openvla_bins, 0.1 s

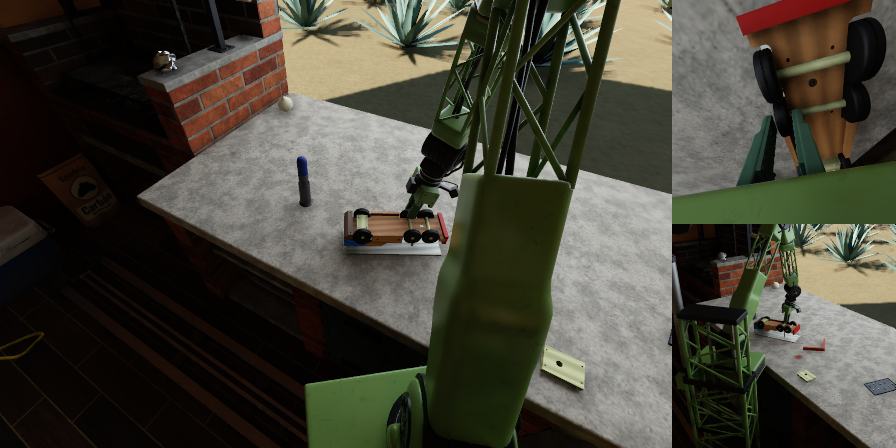R 221 -29 903, -19 65 73, -2 75 -67, 23. Base. Head -8 48. Camera 739, 0 -67 -74

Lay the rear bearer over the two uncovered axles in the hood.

128 127 127 128 128 128 55 128 128 128 128 128
